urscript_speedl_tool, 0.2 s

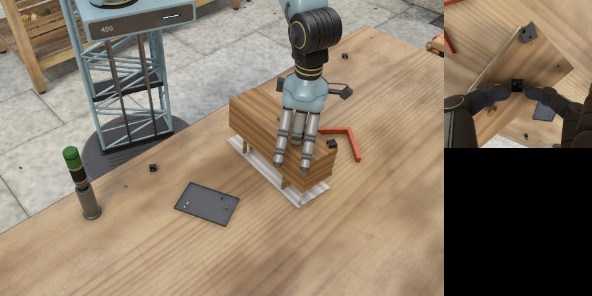R 188 705 758, 0 100 -3, -26 -3 -96, 21, tips 0 -23 158, 30 123 158, 0 21 160, -30 125 157. Base. Camera 1638, 0 71 71, 100 0 0

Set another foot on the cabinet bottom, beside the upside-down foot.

speedl(in_tool([-0.002, -0.001, 0.016, 0.00, 0.00, 0.00]), a=5)
rq_move(220)
set_thumb([0.000, 0.000, 0.000])
set_index([0.000, 0.000, 0.000])
set_middle([0.000, 0.000, 0.000])
set_ring([0.000, 0.000, 0.000])
set_base([0.000, 0.000, 0.00])
